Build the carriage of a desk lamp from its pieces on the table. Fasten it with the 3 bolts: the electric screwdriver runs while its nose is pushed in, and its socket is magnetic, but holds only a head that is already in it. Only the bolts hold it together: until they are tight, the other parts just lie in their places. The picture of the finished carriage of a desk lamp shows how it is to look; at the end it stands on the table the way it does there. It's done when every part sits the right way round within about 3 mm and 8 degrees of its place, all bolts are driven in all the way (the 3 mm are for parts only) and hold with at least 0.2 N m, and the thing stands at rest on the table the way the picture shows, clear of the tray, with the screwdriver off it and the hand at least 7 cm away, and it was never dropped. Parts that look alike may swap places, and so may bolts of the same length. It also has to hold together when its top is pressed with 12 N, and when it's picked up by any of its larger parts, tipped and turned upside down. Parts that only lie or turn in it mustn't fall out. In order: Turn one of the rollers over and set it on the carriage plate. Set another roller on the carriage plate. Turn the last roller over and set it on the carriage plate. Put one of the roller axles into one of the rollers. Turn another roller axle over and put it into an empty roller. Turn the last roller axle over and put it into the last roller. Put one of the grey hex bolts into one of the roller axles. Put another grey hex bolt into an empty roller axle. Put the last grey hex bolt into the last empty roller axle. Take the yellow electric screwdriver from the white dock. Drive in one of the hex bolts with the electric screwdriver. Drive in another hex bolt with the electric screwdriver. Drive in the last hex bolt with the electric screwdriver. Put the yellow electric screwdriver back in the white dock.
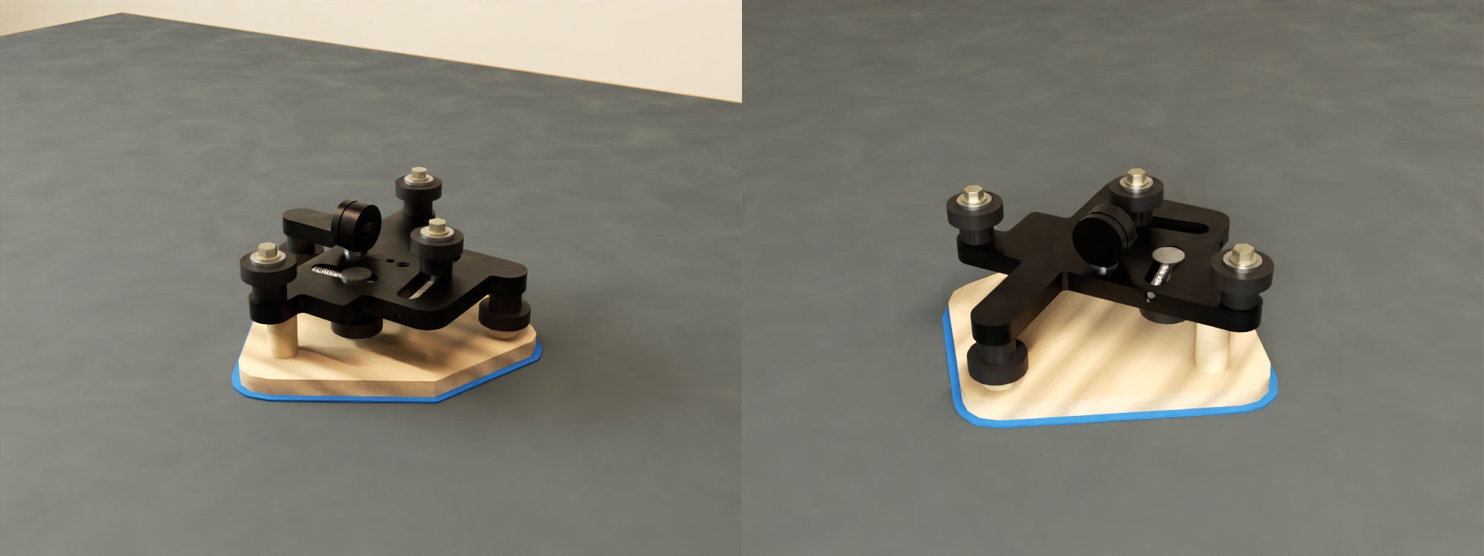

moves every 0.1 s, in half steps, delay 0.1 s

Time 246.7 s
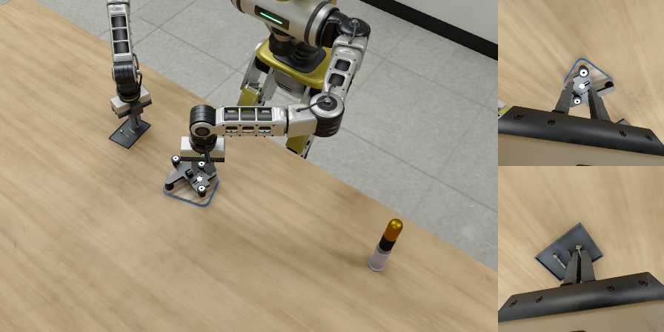C553 R420799517500600499579501561004e415712582 L478773457491599506400491499029e555721457

R526454495496464495500 L529460589522518535500
R538458494493442492500 L530454598523518538500
R550464492488422490500 L530452598523518538500
R560468488483410489500 L530450596521518539500
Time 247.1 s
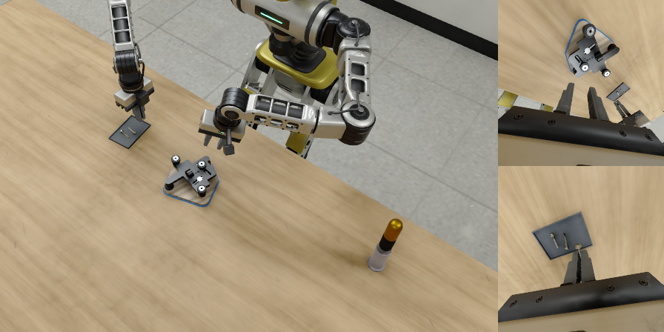C553 R428790516507600495549501587004e414710586 L484764477467591524407464508027e573725454

R562470488480406493500 L531452595519518540500
R563470487474404495500e500500511 L529456588518516536500e564512506
R564470489473402495500 L524462574514512531500
R563470487470404499500 L518470553511508524500
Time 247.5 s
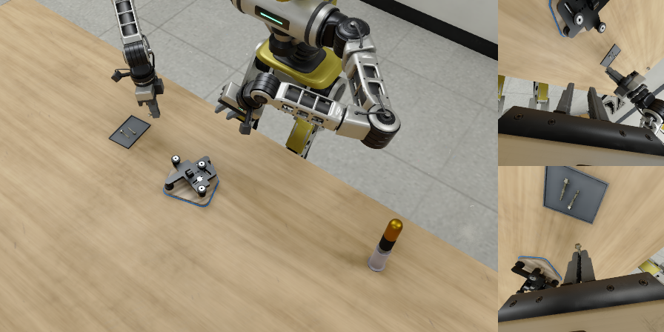C553 R443783513519597486472519594004e414710588 L491753497446575539423438512027e587727455

R566470488468404499500 L513482534508506514500
R566470488465406503500 L506492517503504507500
R564468489461408504500e500502500
R566470488460408507500
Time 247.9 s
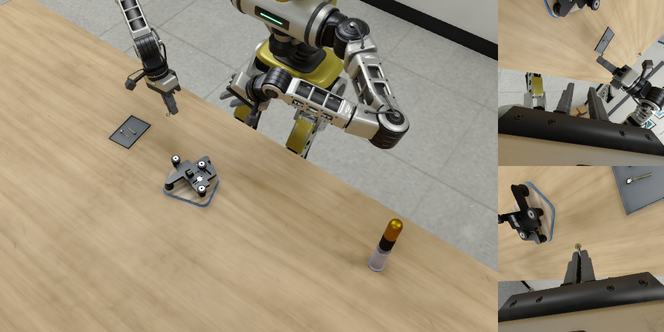C553 R456777511528593478424536554004e414712589 L492752500443571542426434513027e591728456

R566470488457408510500
R564470489455410511500
R564466489451412512500
R564466489449416513500
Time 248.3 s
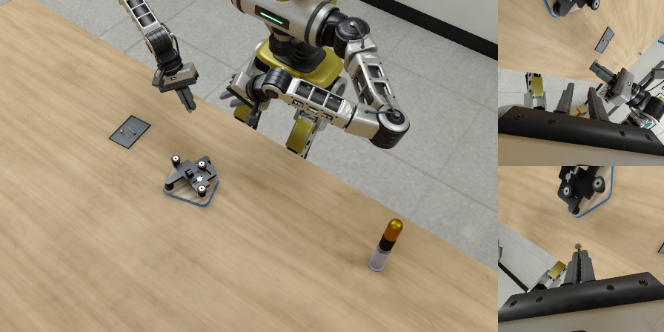C553 R471769507539586469409532474004e414714587 L492752500443571542426434513027e591728456

R562468489448418515500e500506489
R556472490451428516500
R548476491456440514500
R534482494467456510500
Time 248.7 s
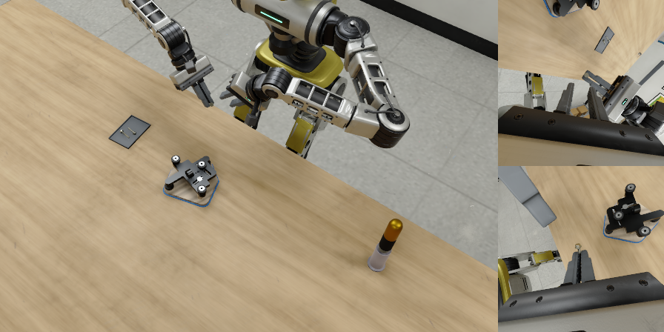C553 R482764505547580463429509430004e414715584 L492752500444571542426434513027e591728456

R522488496479472506500
R509494496491486504500
R504498499
R500500500500500500500
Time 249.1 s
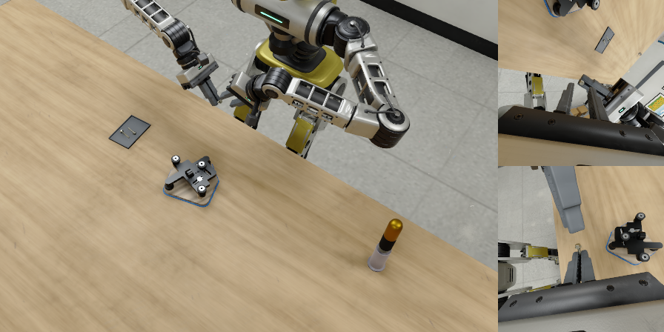C553 R485762505549578462440499420004e414716583 L492752500444571542426434513027e591728456

hold
hold
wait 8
L498502501500500500495
L495504504
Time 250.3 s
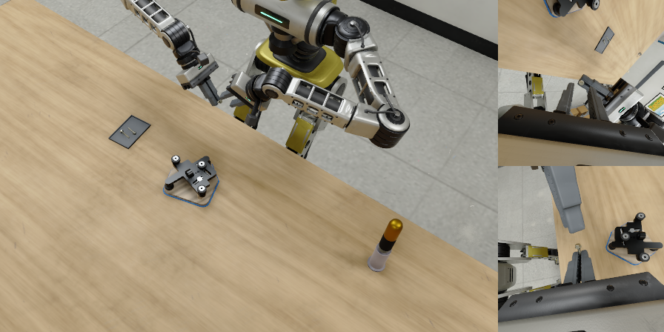C553 R485762505549578462439499421004e414716584 L492752500443571542426434513025e591728456

L490510508
L485518512
L483522513
L483520513
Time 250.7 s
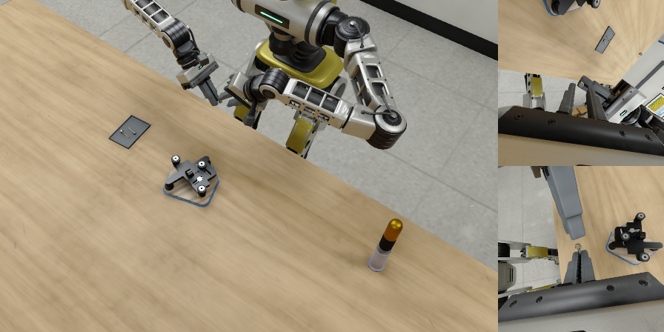C553 R485762505549578462439499421004e414716584 L489755502444571542426434513022e587730456

L486516509
L490510508
L495506504
hold
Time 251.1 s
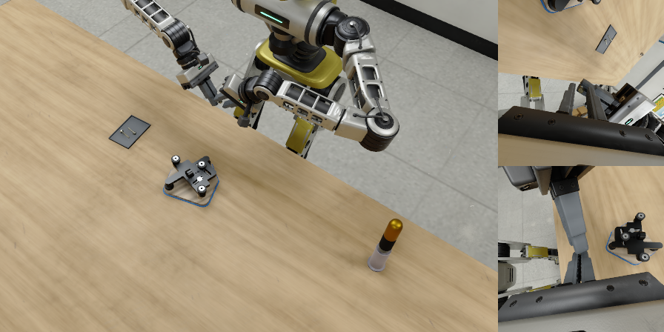C553 R485762505549578462439499421004e414716584 L487758504444571542426434513022e585731455

hold
L500500500500500500478
hold
hold
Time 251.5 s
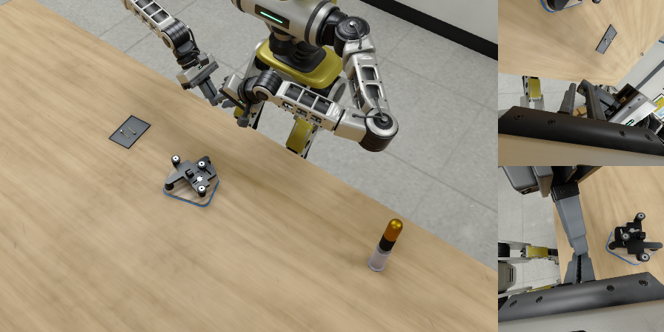C553 R485762505549578462439499420004e414716584 L487758504443571542426434513011e585731455

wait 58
R500500500500500500514
hold
hold
hold
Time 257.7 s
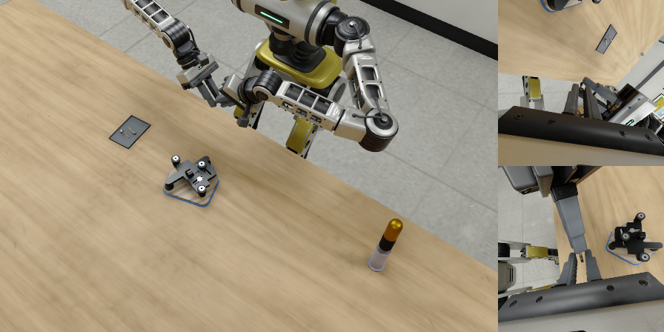C553 R485762505549578462439499420018e414716584 L487758504444571542426434513011e585731455

R498498501
R493496505
R485492510 L499500498
R472490517501500502500 L499502496
R456492519504502505508 L496506491498496494500
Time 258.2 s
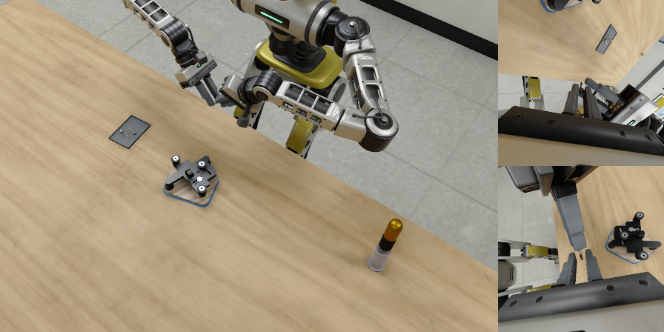C553 R481761507549579462439499421018e414716587 L487758503444571542426434513011e585731455

R437504520510504509500 L492512478491488488500
R421518517515504511500 L484518459485482482500
R409532513519506516500 L479528439476476475500
R403542509522510519500e501492504 L474534424470470471500
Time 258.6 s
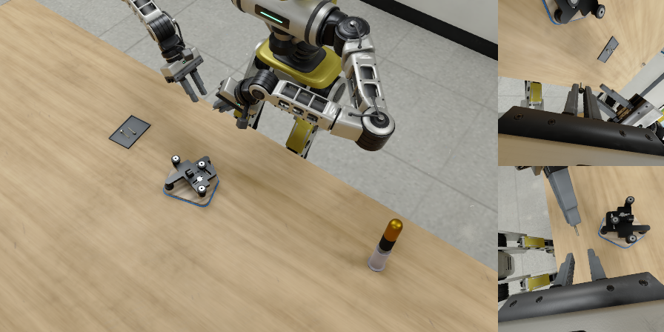C553 R465764510540586468437501423026e413716594 L484762495449582527417445509011e579728455

R400548508524510523500 L473536416465466470500
R400548506524510523500 L475536417464468473500
R398546506522510524500 L477538427466472479500
R398546506522510524500 L480540441470478483500
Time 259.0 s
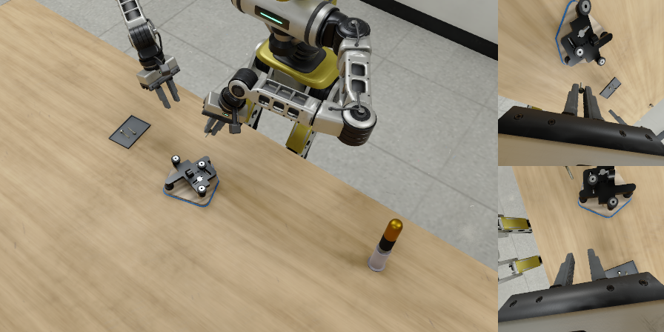C553 R443774512524595481430503428026e413715592 L478770478464593495407464500011e566723455

R398548506523512526500 L487538460479486489500
R401548505520512525500 L493532477487492494500
R413550503517510522500e502502471 L498526490
R429550503513508518500 L500516500
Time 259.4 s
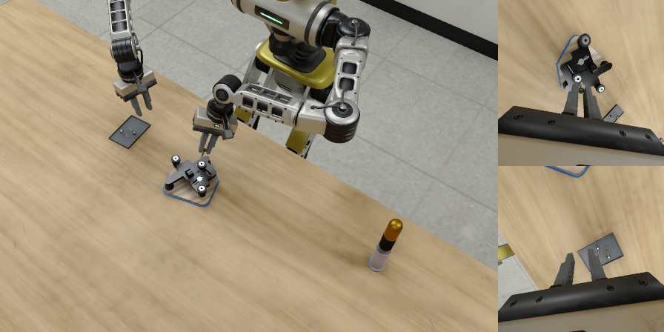C553 R425783513508599494425502434026e414716587 L476777472470594483405469497011e560724456

R451544501509504514500
R470536501505502509500
R487524499
R497516499
